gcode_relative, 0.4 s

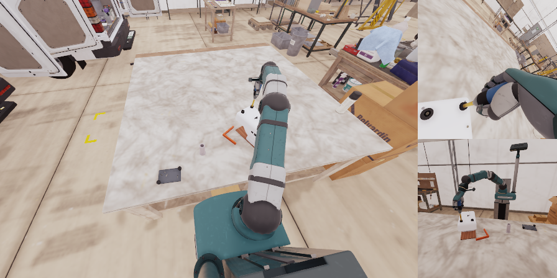R 766 -297 315, -8 -3 -100, 94 -32 -7, 28, tips 15 26 124, 24 68 125, 6 68 125. Base. Camera 11 161 896, 59 -10 -80, -17 -99 0

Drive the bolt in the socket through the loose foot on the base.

G91 G1 X0.0 Y0.0 Z0.0 A0.0 B0.0 C0.0 S11.6
M100 (thumb) 1.7 0.2 -0.2
M100 (middle) 0.5 -1.3 -0.7
